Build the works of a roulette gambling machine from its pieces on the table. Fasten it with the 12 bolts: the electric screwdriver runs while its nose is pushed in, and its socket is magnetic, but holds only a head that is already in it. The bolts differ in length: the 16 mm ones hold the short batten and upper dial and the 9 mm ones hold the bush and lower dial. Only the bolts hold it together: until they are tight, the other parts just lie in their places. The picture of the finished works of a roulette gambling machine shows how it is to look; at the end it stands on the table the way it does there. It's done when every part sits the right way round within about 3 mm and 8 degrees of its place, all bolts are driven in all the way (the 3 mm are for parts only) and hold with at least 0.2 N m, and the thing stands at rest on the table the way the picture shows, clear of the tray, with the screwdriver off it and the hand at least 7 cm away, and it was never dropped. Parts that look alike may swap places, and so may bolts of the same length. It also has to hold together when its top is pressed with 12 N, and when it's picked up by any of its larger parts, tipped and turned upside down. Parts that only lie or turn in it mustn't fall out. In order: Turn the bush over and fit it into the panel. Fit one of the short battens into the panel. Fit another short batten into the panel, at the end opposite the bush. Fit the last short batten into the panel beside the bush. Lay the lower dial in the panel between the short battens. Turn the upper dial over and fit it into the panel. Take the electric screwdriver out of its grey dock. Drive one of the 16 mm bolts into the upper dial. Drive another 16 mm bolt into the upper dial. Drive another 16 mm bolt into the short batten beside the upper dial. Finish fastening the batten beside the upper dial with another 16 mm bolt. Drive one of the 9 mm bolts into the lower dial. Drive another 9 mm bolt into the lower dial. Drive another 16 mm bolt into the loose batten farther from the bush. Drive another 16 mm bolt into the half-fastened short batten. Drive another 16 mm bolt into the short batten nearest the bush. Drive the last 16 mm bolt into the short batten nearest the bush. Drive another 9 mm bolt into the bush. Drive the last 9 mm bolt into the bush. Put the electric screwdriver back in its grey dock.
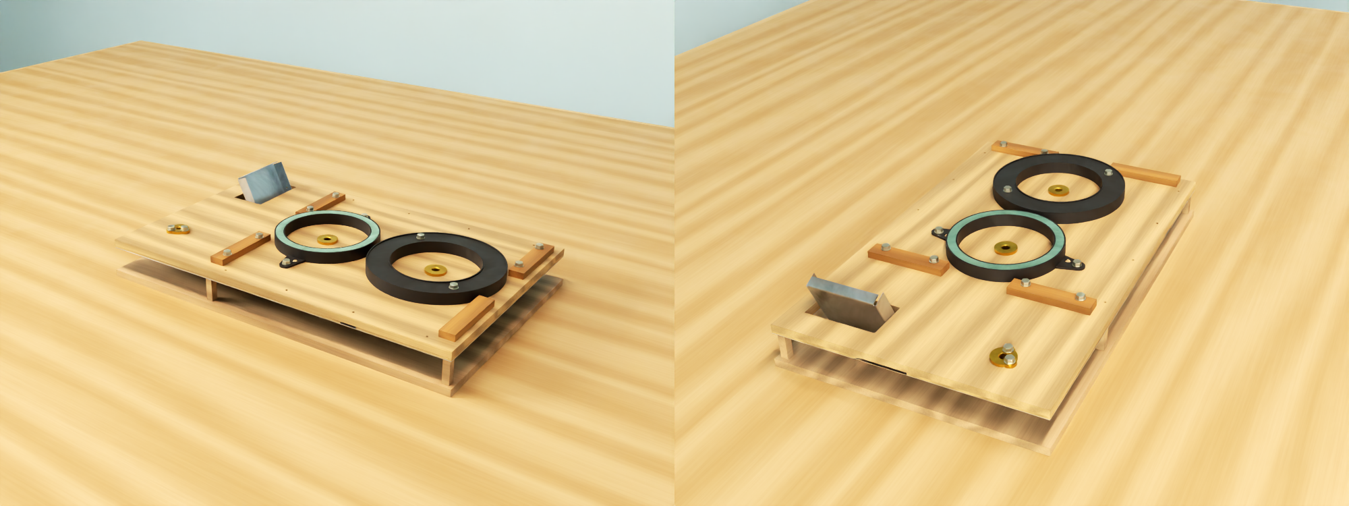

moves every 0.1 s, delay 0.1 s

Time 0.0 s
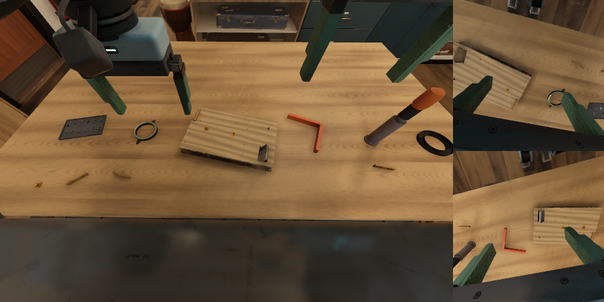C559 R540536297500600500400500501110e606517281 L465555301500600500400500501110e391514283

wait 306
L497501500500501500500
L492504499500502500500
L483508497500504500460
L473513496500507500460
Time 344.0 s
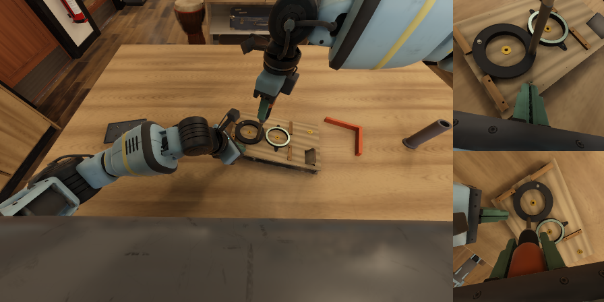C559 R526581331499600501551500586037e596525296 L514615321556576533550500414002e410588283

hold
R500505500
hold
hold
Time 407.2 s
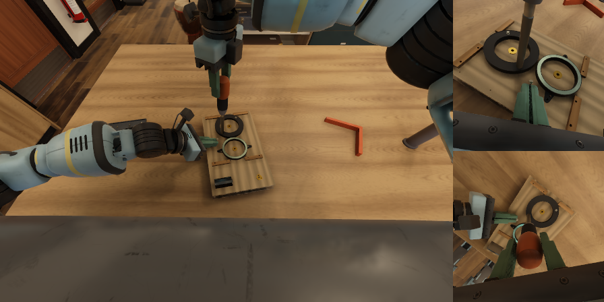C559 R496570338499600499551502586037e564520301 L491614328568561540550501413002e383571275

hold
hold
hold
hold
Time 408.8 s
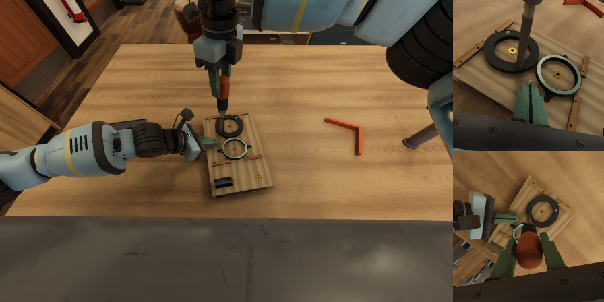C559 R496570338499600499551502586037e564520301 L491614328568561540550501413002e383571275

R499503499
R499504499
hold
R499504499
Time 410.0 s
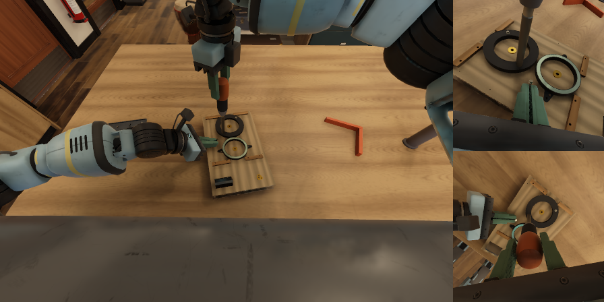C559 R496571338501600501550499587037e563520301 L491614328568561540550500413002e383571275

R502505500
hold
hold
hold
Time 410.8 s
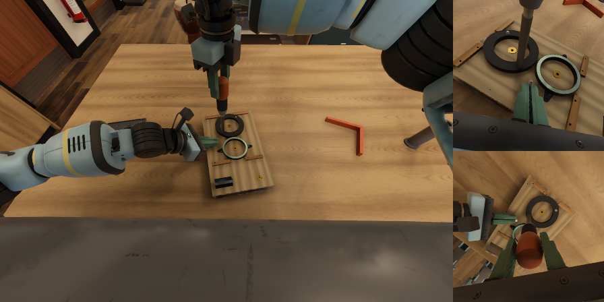C559 R495571336500600500552499585037e563523299 L490615326569561539549500413002e382573275

R502504501
R502504500
R502504500
hold
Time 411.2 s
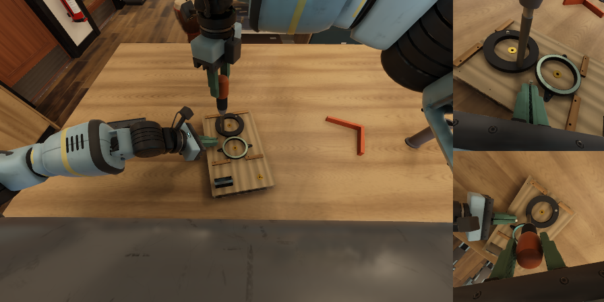C559 R496570336500600500552500585037e563522299 L490614326569561539549500413002e382572275

R502505500
hold
hold
hold
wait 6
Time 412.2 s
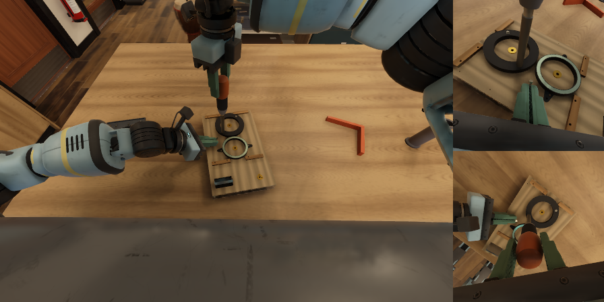C559 R496570336500600500552500585037e563522299 L490614326569561539549500413002e382572275

hold
hold
hold
hold
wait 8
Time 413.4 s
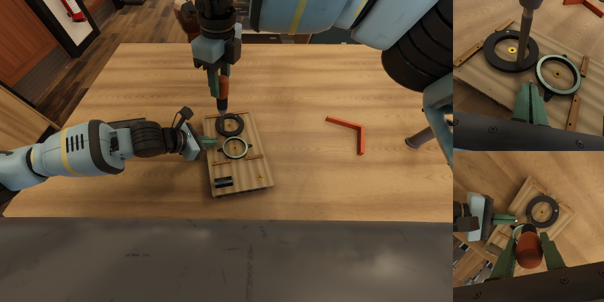C559 R496570336500600500552500585037e563522299 L490614326569561539549500413002e382572275

hold
hold
hold
hold
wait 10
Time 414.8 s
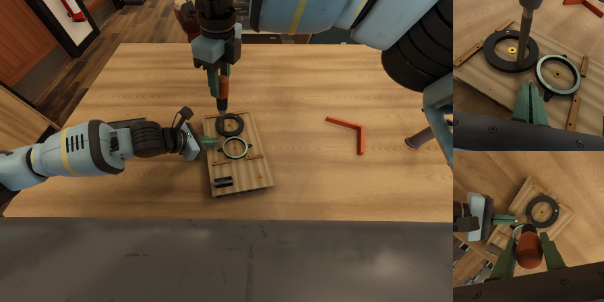C559 R496570336500600500552500585037e563522299 L490614326569561539549500413002e382572275

hold
hold
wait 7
R501504501
R500504501499500499500
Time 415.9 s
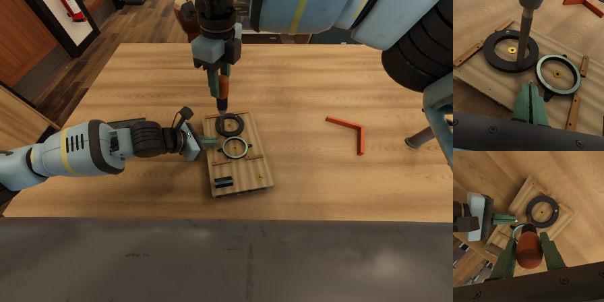C559 R495570336500600500552500585037e563522299 L490614326569561539549500413002e382572275

R499504502499500499500
R498504502498500498500
R497503503498500498500
R496503503498500497500
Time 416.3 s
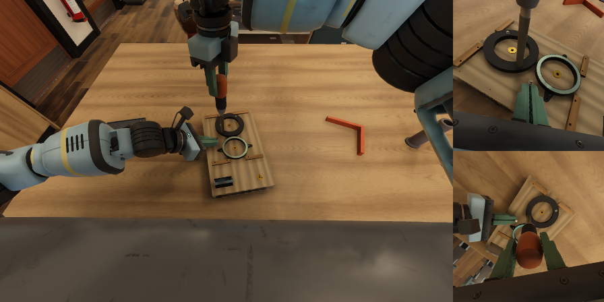C559 R494570337503600498552500585037e558522299 L490614326569561539549500413002e382572275

R496503503498500497500
R496503503498500497500
R497503502498500498500
R498502502499500498500
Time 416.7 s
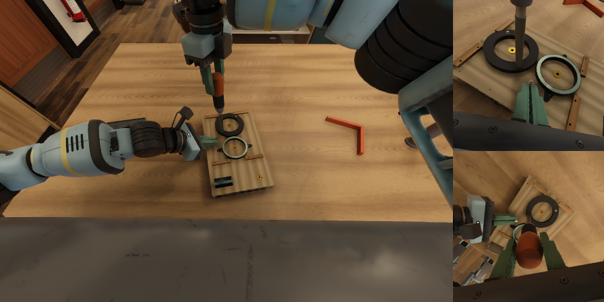C559 R492570338507600496552500585037e552522298 L490614326569561539549501413002e382572275

R498502501499500499500
hold
R500503501
hold
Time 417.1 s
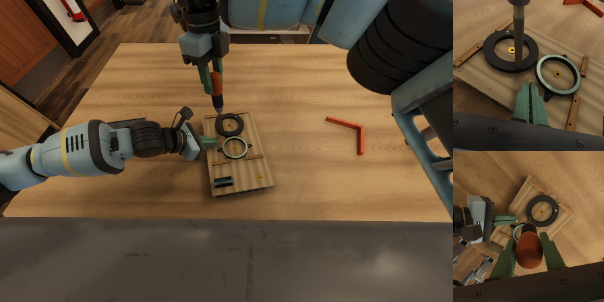C559 R492570338508600495552500585037e551522298 L490614326569561539549501413002e382572275

hold
R500502500500500500500
hold
hold
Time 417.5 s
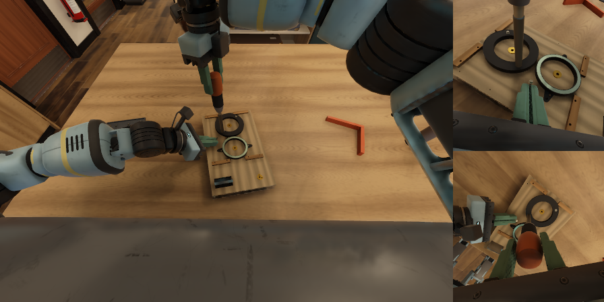C559 R492570338509600495552500585037e551522298 L490614326569561539549501413002e382572275

hold
hold
hold
hold
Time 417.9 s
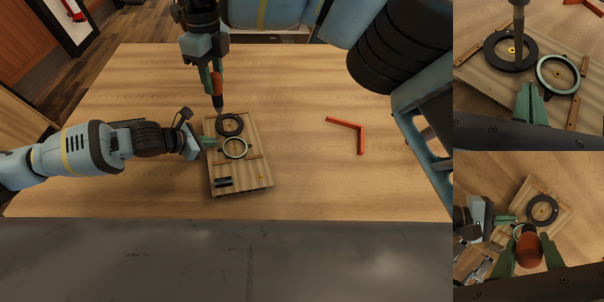C559 R492570338509599495552500585037e551522298 L490614326569561539549501413002e382572275

hold
hold
R499502501
hold
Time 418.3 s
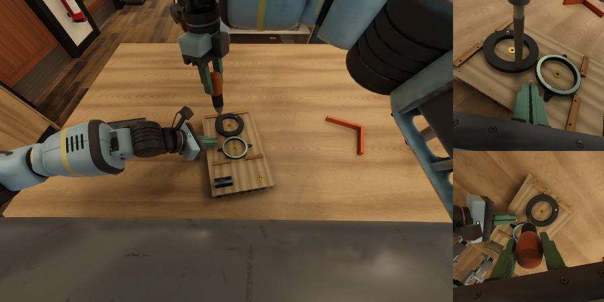C559 R492570338509599495552500585037e550522298 L490614326569561539549501413002e382572275

hold
hold
hold
hold
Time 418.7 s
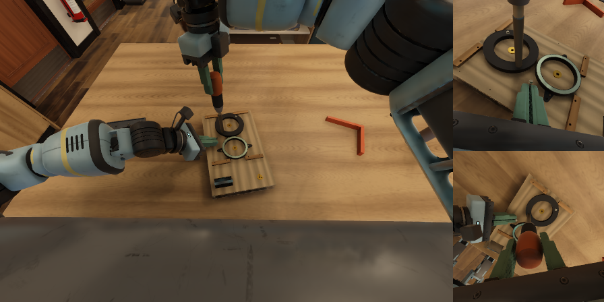C559 R492570338509599495552500585037e550522298 L490614326569561539549501413002e382572275

hold
hold
hold
hold
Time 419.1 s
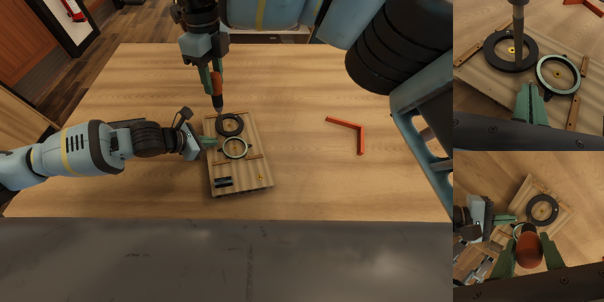C559 R492570338509599495552500585037e550522298 L490614326569561539549501413002e382572275

R499502501
hold
hold
hold
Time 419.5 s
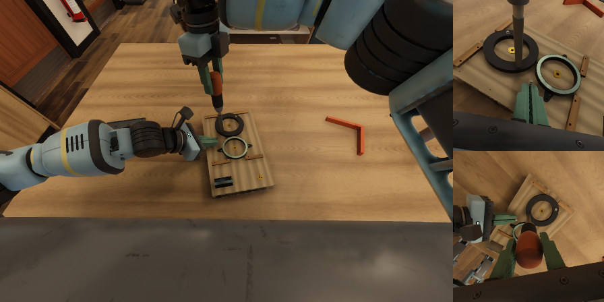C559 R492570338509599494552500585037e550523298 L490614326569561539549501413002e382572275

hold
hold
hold
hold
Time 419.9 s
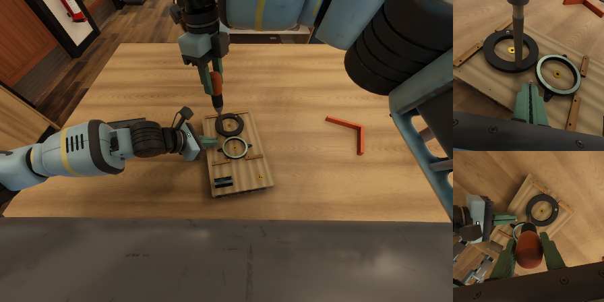C559 R492570338509599494552500585037e550523298 L490614326569561539549501413002e382572275

hold
hold
hold
hold
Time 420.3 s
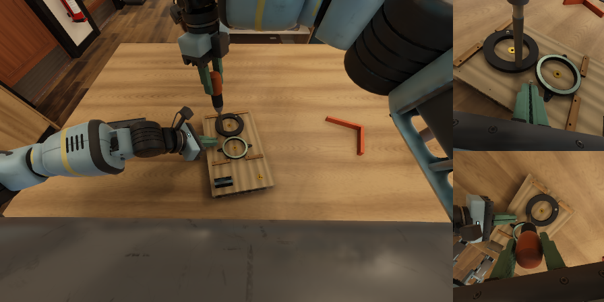C559 R492570338510599494552500585037e550523298 L490614326569561539549501413002e382572275

hold
hold
hold
hold
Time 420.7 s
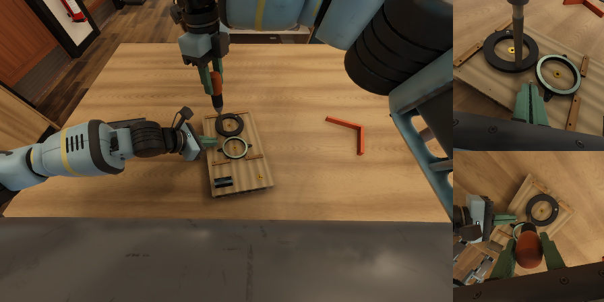C559 R492570338510599494552500585037e550523298 L490614326569561539549501413002e382572275

hold
hold
hold
hold
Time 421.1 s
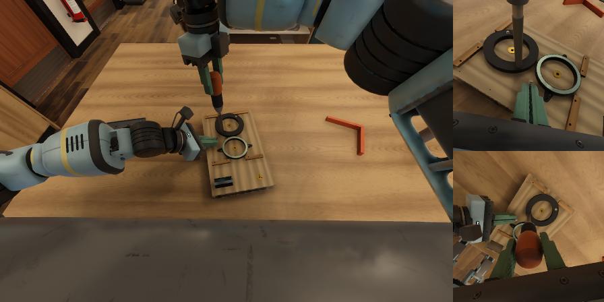C559 R492570338510599494552500585037e550523298 L490614326569561539549501413002e382572275

hold
hold
hold
hold
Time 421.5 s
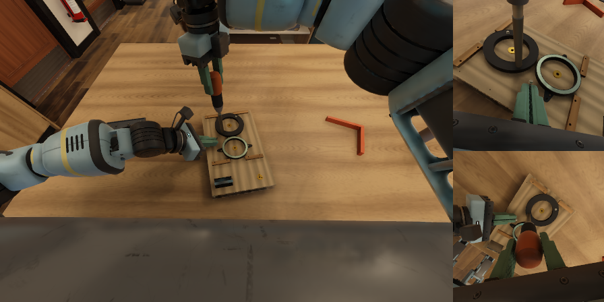C559 R492570338510599494552500585037e550523298 L490614326569561539549501413002e382572275

hold
hold
hold
hold
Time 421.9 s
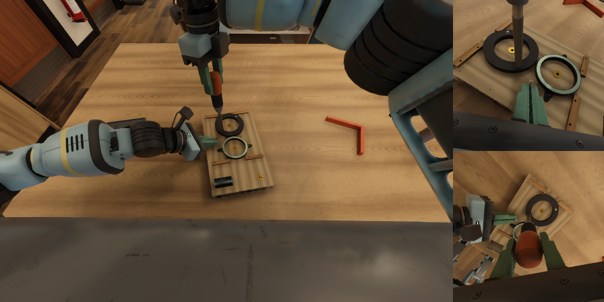C559 R492570338510599494552500585037e550523298 L490614326569561539549501413002e382572275

hold
hold
hold
hold
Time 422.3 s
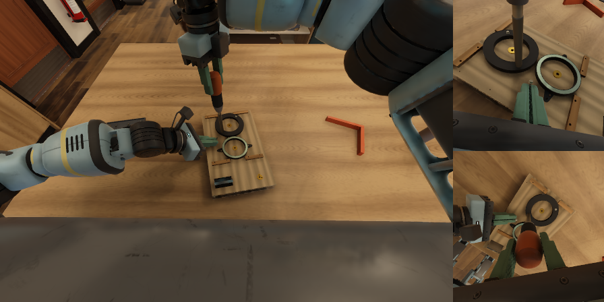C559 R492570338510599494552500585037e550523298 L490614326569561539549501413002e382572275

hold
R499502501
hold
R499501501
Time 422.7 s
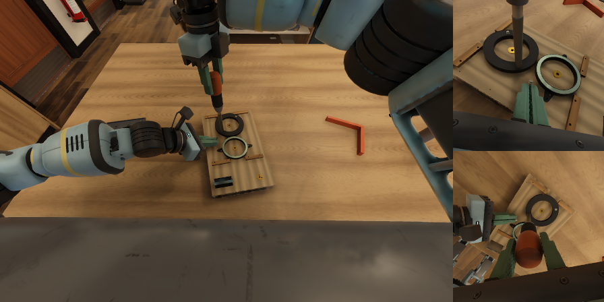C559 R492570338510599494552500585037e550523298 L490614326569561539549501413002e382572275

hold
R499500501
R499499501
hold
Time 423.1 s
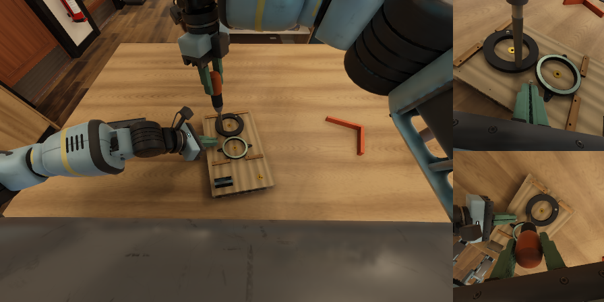C559 R492570338510599494552500585037e550523298 L490614326569561539549500413002e382572275

R499498502
hold
R498497501
R498496501
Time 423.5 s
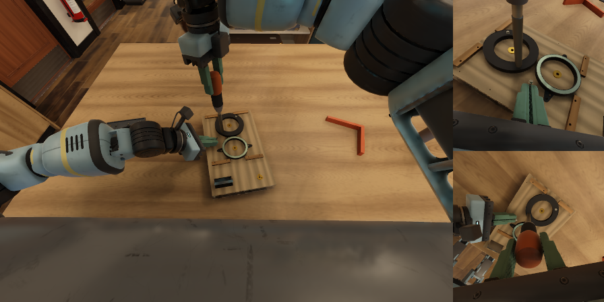C559 R492570338510599494552500585037e550523298 L490614326569561539549500413002e382572275

R499495501
R499494501
hold
R499493501
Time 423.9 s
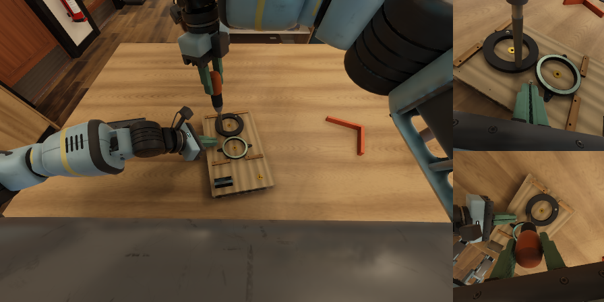C559 R492570338510599494552500585037e550523298 L490614326569562539549500413002e382572275

hold
R500499500500500500500 L500500500500500500500
hold
R500499500
